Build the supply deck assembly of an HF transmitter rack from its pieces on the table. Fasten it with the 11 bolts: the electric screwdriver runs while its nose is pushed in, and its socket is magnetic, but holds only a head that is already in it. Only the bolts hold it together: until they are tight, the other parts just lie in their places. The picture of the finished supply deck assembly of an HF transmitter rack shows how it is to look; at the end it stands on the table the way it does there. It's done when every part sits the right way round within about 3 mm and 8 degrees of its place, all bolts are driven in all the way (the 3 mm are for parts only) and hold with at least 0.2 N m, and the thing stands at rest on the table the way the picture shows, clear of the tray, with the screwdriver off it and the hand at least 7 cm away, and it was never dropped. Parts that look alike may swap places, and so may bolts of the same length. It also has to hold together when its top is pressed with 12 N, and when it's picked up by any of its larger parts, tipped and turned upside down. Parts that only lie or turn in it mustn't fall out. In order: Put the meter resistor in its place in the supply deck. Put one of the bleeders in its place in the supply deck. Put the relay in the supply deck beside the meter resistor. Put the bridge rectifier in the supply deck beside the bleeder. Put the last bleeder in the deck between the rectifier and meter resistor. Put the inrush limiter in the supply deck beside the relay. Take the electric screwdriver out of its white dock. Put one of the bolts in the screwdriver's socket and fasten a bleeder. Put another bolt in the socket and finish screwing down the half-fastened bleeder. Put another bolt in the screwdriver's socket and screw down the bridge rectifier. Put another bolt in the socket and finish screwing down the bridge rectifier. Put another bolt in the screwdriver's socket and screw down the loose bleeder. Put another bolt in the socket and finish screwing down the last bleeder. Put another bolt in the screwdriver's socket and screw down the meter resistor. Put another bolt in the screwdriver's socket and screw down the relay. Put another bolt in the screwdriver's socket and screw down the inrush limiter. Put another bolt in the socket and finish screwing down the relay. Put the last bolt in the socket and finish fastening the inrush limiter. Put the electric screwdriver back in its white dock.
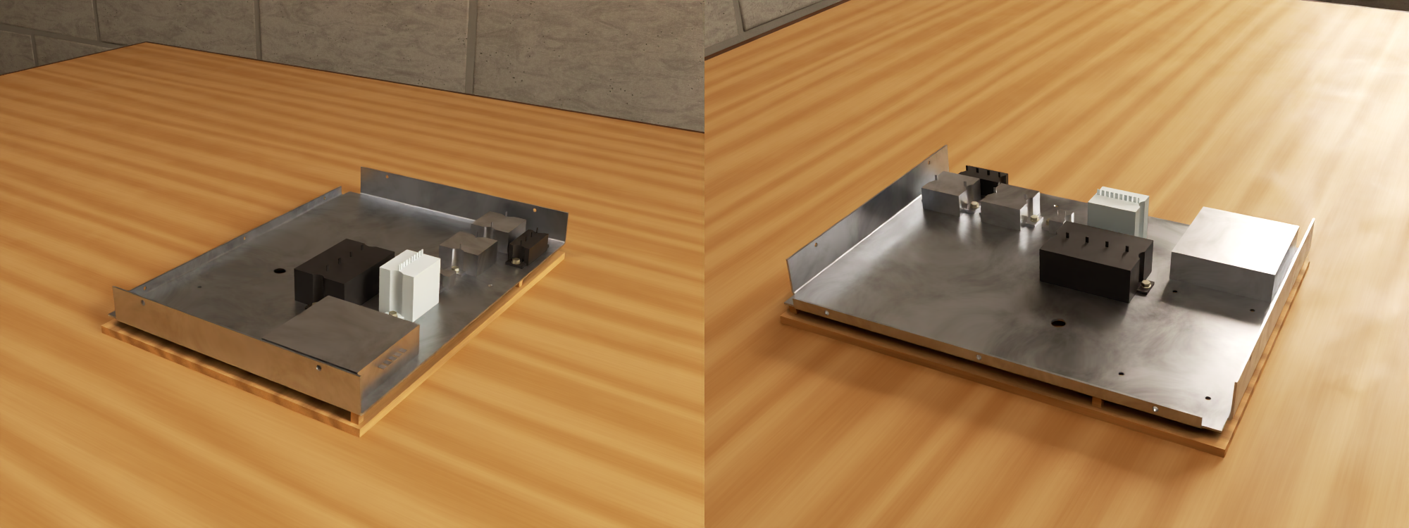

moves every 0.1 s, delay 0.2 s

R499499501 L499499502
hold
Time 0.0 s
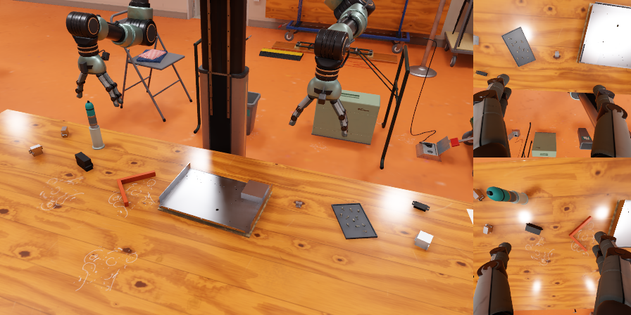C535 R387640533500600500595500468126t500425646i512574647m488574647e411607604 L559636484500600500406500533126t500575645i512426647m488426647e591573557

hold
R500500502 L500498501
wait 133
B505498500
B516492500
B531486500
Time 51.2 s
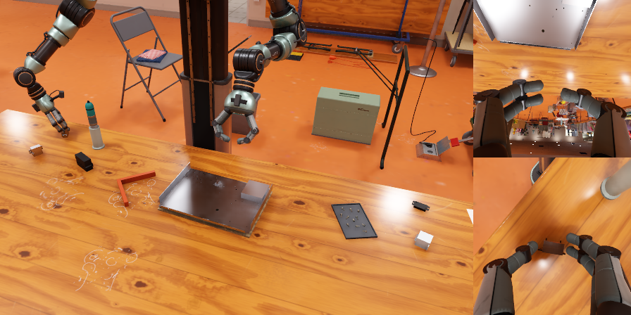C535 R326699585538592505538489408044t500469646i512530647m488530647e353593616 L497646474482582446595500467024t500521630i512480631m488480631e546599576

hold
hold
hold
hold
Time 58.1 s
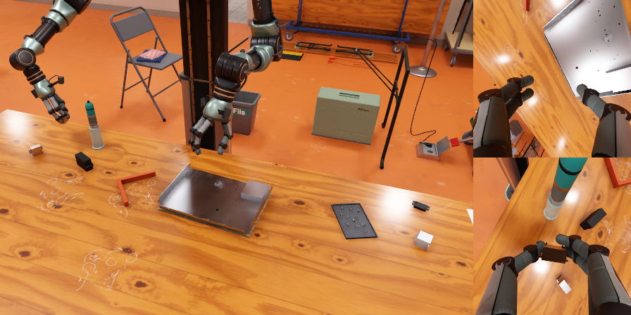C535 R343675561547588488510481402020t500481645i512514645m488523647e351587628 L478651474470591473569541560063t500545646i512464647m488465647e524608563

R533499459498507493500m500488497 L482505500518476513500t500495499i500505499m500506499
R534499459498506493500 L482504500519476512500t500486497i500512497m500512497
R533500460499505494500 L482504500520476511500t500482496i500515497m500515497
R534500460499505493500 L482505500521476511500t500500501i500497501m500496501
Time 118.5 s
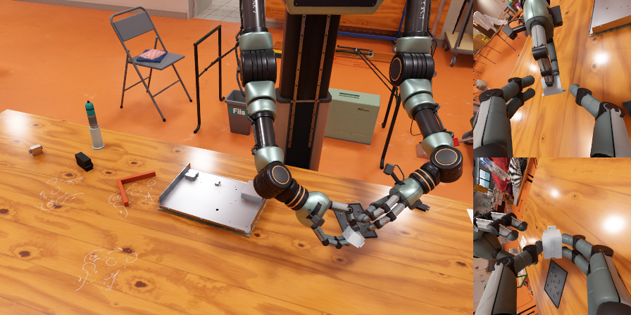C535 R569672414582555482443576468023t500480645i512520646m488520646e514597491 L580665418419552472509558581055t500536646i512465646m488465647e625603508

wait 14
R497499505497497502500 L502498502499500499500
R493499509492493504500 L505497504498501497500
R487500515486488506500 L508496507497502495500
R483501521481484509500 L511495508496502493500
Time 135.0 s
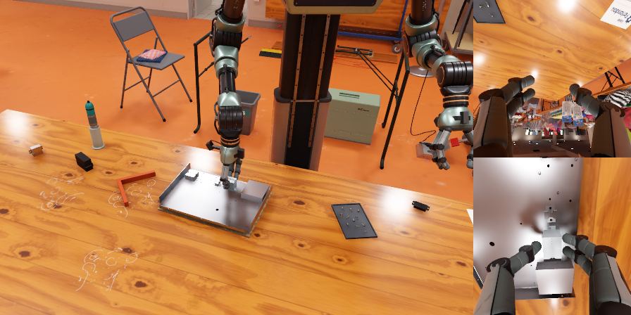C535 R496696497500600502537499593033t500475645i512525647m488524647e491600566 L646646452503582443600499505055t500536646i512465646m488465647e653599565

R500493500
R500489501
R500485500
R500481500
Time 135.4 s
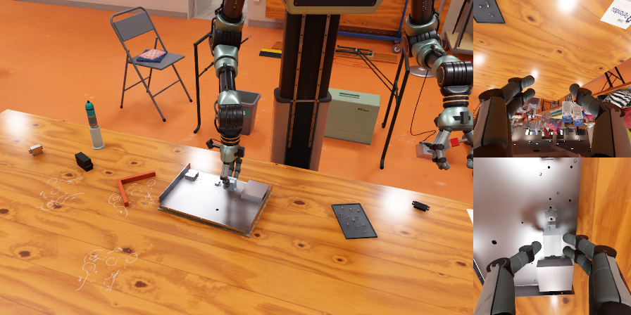C535 R496694497500600502537498593033t500474645i512525647m488525647e491600566 L646646452503582443600499505055t500536646i512465646m488465647e653599565

R500478501
R500476501
R500482500
hold
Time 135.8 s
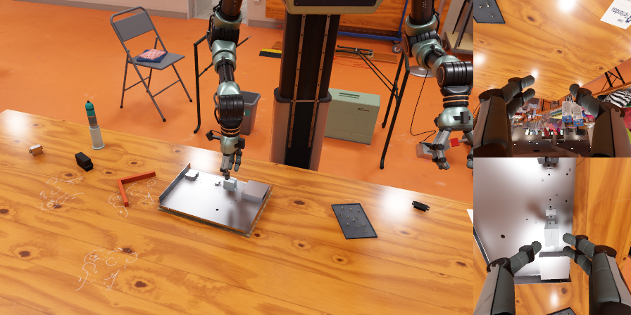C535 R496686497500600501537499593033t500474645i512525647m488525647e489598569 L646646452503582443600499505055t500536646i512465646m488465647e653599565

R500498500
hold
hold
hold
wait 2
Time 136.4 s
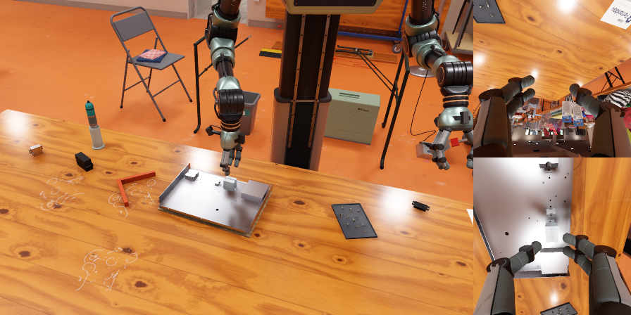C535 R496682497500600502537499593033t500474645i512525647m488525647e487597570 L646646452503582443600499505055t500536646i512465646m488465647e653599565

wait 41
R500499500500501501500 L500500501
R500495494498505500500 L500505503502497502500
R500488485495510500500 L501512507505492504500
R500481474491517499500 L501521511508487506500
R500475466488522498500 L501528514510484507500
R500471461486525497500 L502533517513481509500
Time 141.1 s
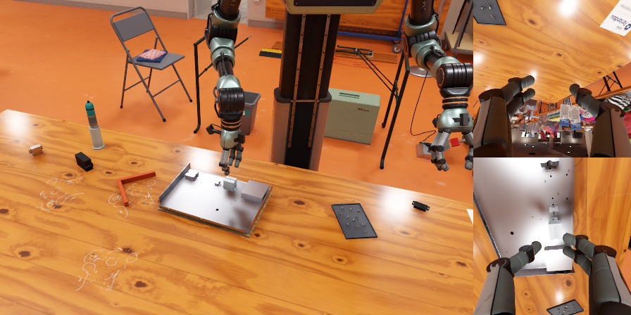C535 R496679493499600497546503589033t500474645i512525647m488525647e486597569 L646649454504585447599503512055t500536646i512465646m488465647e651600564

R500470460486526495500 L502535519514479509500
R500469459485526493500 L503538520514478509500
R501469459485526492500 L503539521515477508500
R501470459485526490500 L503538520515477507500
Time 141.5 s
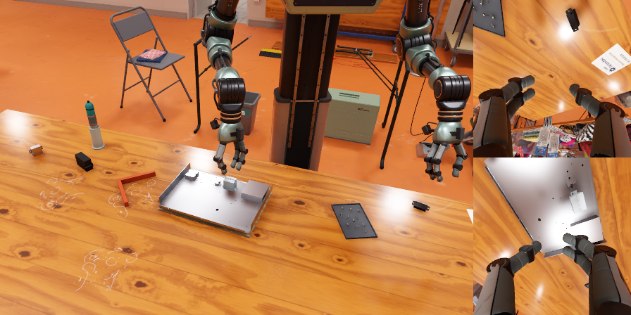C535 R496667475500597477576515564033t500474645i512525647m488525647e482597565 L647664462506594466590510541055t500536646i512465646m488465647e646603561

R500470458485525489500 L502537519515478507500
R499471460486523488500 L501534519514480506500
R500473463487520487500 L501530517512482504500
R500478471489516489500 L502525512509487503500
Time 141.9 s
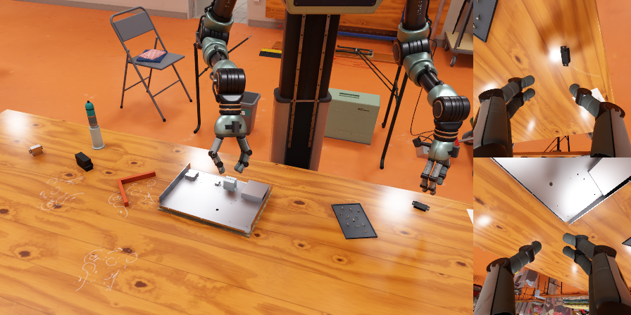C535 R496654457501590456595512528033t500474645i512525647m488525647e479599559 L648681471503599488571506570055t500536646i512465646m488465647e644605555

R500483480492512492500 L501519509506492502500
R500490489496507495500 L501510505502496501500
hold
R500499501 L500499501500500500500
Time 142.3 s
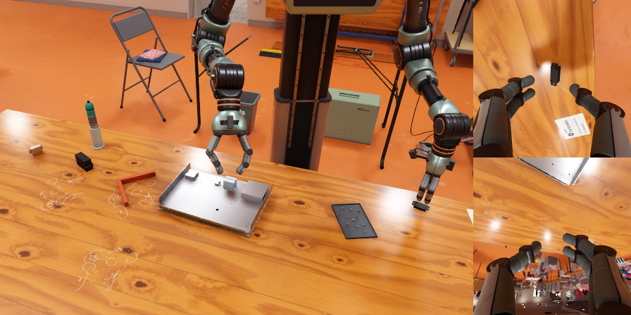C535 R496646445503583444600501506033t500474645i512525647m488525647e477599555 L649691476500600500558500582055t500536646i512465646m488465647e643606551

hold
hold
hold
hold
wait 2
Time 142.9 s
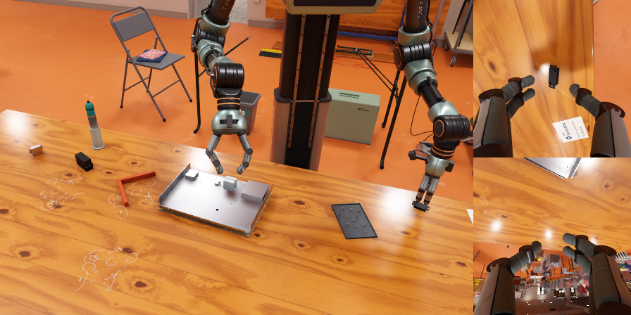C535 R496646445503582444600500505033t500474645i512525647m488525647e477599555 L649691476500600500557500582055t500536646i512465646m488465647e643606551

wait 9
L500500501
L498505498
L495512494
L494515493500501500500
L495513495
L497509497
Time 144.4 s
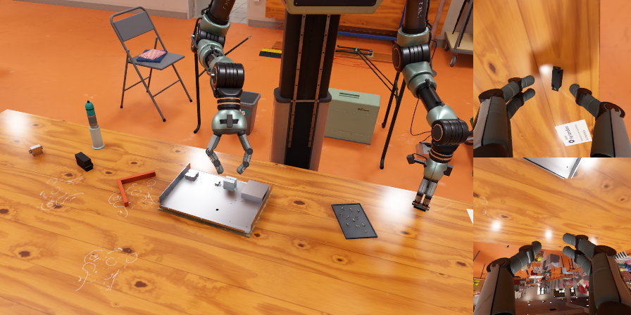C535 R496645445503582444600500505033t500474645i512525647m488525647e477599555 L647695474500600501558500582055t500536646i512465646m488465647e640607547

L499507500
L500507500
L500507500
L499505499
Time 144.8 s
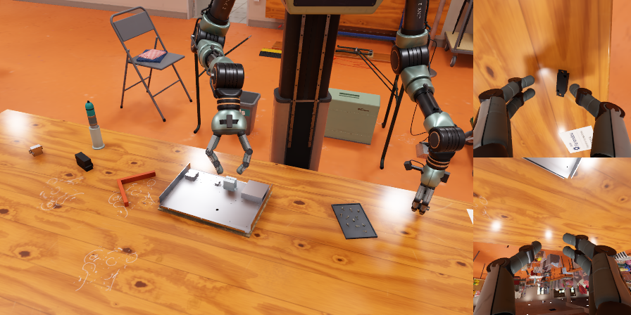C535 R496646445503582444600500505033t500474645i512525647m488525647e477599555 L646699473500600501558499582055t500536646i512465646m488465647e639607545

L498504497
L497501495
L496498495
L496497495
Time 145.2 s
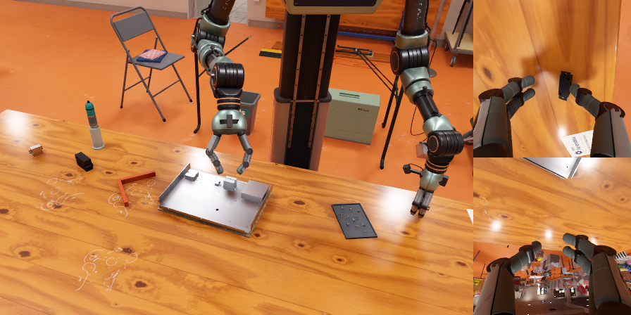C535 R496646445503582444600500505033t500474645i512525647m488525647e477599555 L646701471500600501558500582055t500536646i512465646m488465647e638608542

L496497495
L496496497
L498494498
L499494500
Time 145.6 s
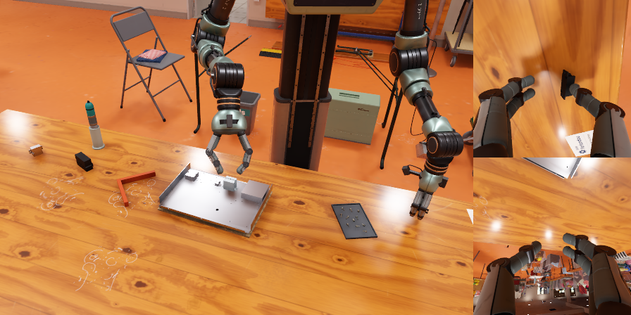C535 R496646445503582444600500505033t500474645i512525647m488525647e477599555 L644700469500600501558499582055t500536646i512465646m488465647e637608541

hold
hold
hold
hold
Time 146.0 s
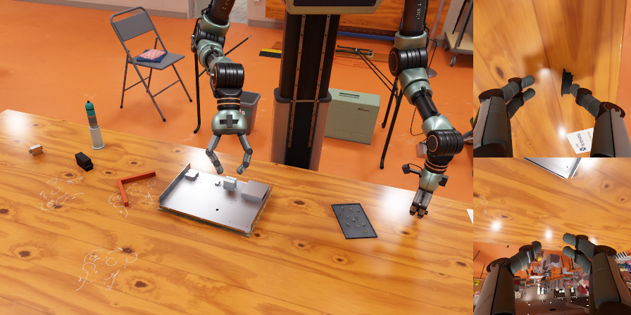C535 R496646445503582444600500505033t500474645i512525647m488525647e477599555 L643699469500600501558500582055t500536646i512465646m488465647e636608541

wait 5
L501498501
L501491501
L502484503
L505486508
L508493511
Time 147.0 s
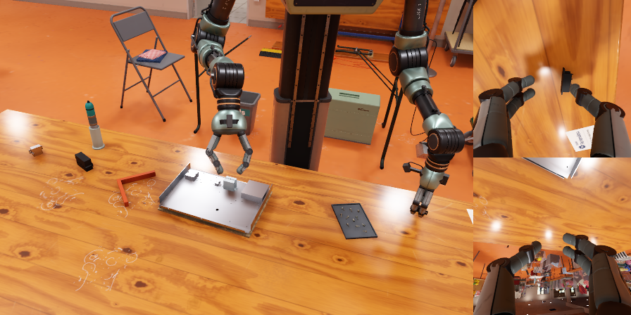C535 R496646444503583444600500505033t500474645i512525647m488525647e477599555 L644695469500600501558500582055t500536646i512465646m488465647e637608543

L506497509
L503499504
hold
hold
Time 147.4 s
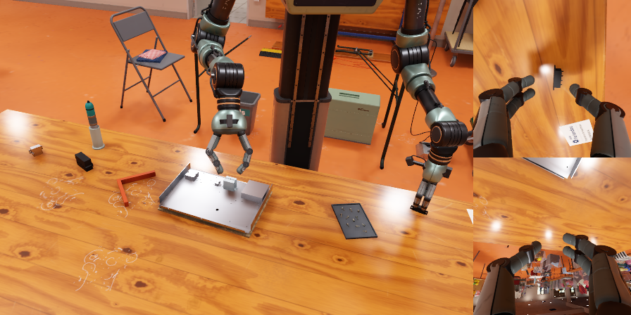C535 R496645445503582444600500505033t500474645i512525647m488525647e477599555 L646694472500600500558500582055t500536646i512465646m488465647e640607546

hold
hold
hold
hold
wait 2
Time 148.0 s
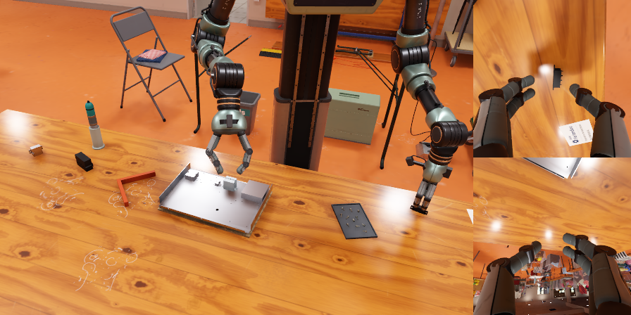C535 R496646445503582444600500505033t500474645i512525647m488525647e477599555 L646694472500600501558500582055t500536646i512465646m488465647e640607546

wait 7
L500502500
L498510499
L497517498
L498516498
L499512499
L500509500
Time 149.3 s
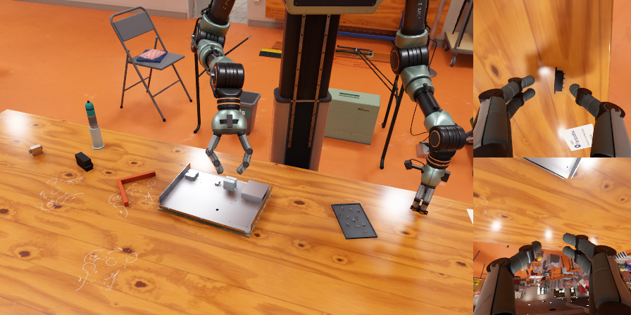C535 R496646445503582444600500505033t500474645i512525647m488525647e477599555 L645699471500600501558499582055t500536646i512465646m488465647e638608543

L500507500
L498504499
L497500497
L497497496
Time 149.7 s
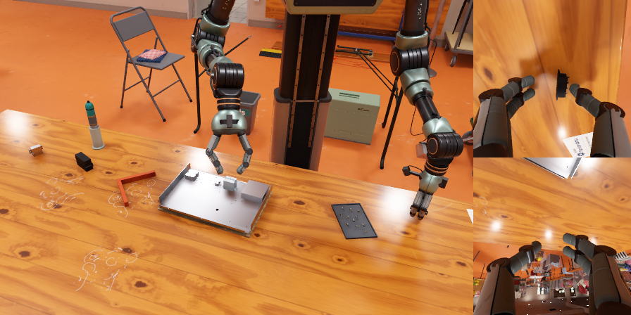C535 R496646445503582444600500505033t500474645i512525647m488525647e477599555 L645703471500600501558499582055t500536646i512465646m488465647e637608541

L497495495
L497495495
L496495495
L496496495
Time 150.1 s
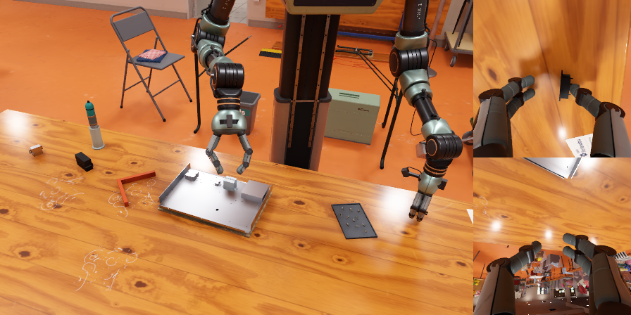C535 R496646445503582444600500505033t500474645i512525647m488525647e477599555 L644702469500600501558500582055t500536646i512465646m488465647e636608540

L496497496
L497495498
L499494499
L500496500
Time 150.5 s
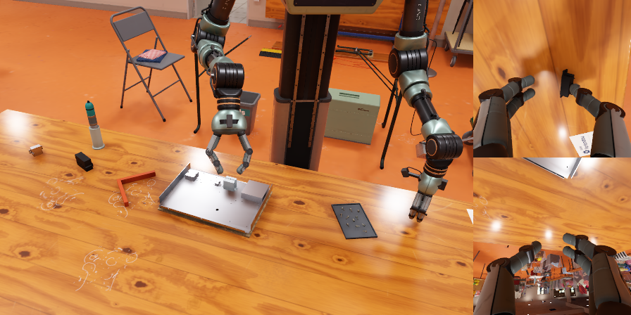C535 R496646445503582444600500505033t500474645i512525647m488525647e477599555 L642700467500600501558499582055t500537646i512465646m488465647e635608538

hold
hold
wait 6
L500497501499500499500t500494500i500506500m500506500
L501491501499498499500t500488500i500512500m500512500
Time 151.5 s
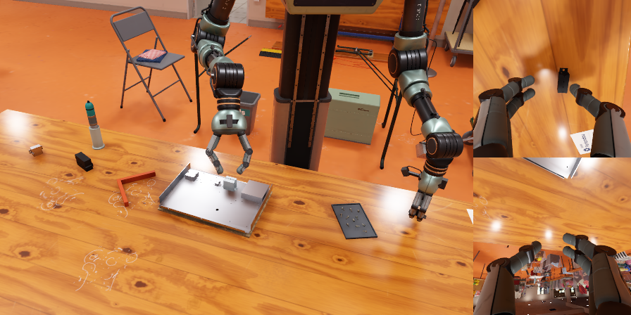C535 R496646445503582444600500505033t500474645i512525647m488525647e477599555 L642699466500600501558500582055t500537646i512465646m488465647e635608538

L502486503498495498500t500498499i500501500m500502499
L506489505495489496500t500490498i500507499m500508498
L509493507492484494500t500481494i500515496m500515496
L510497507491483494500t500471489i500523493m500523493
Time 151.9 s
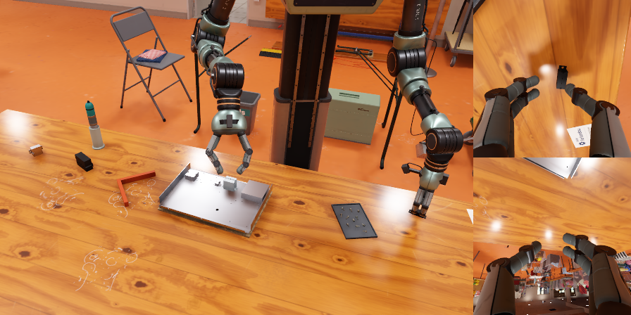C535 R496646444503583444600500505033t500474645i512525647m488525647e477599555 L643695467504600497551501586041t500529645i512471646m488472646e635608543

L509498506492484494500t500478491i500519494m500519494
L507499504494487495500t500512505i500493503m500492503
L504499503495491497500i500486506
hold
